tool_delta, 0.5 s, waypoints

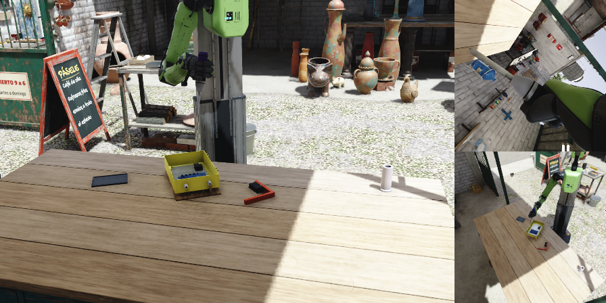R -124 328 1596, -32 -19 -93, 93 11 -35, 0, tips 37 65 102, 20 34 73, 6 33 72, -9 30 66. Base. Camera 1590, -1 37 93, 100 3 0

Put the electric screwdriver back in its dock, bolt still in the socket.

R390488553508476494500t497506497i502510481m500512485r498513487 B500500500
